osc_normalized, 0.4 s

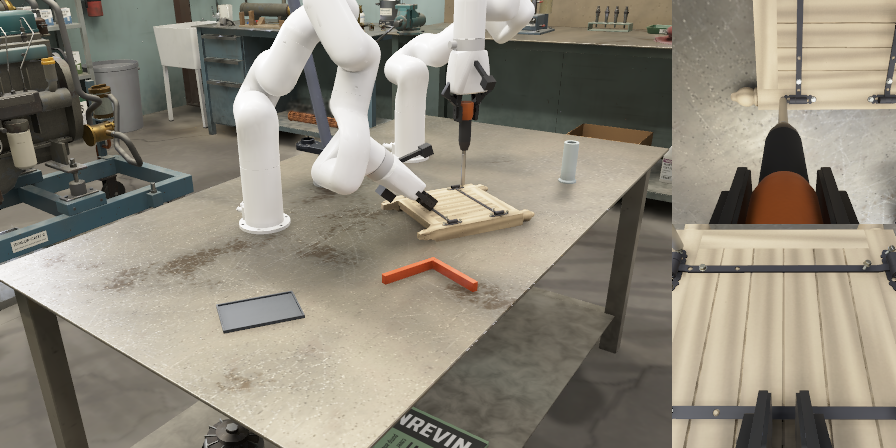R 374 -96 58, 38 65 -66, 86 -51 0, 14. L 372 97 234, 2 -2 -100, -52 -86 1, 37. Camera 1088 -1303 596, -58 71 -39, 78 62 -3

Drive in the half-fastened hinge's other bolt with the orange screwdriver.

[0.000, 0.000, 0.000, 0.000, 0.000, 0.000, 0.68, 0.005, -0.007, -0.015, 0.000, 0.000, 0.000, 1.00]
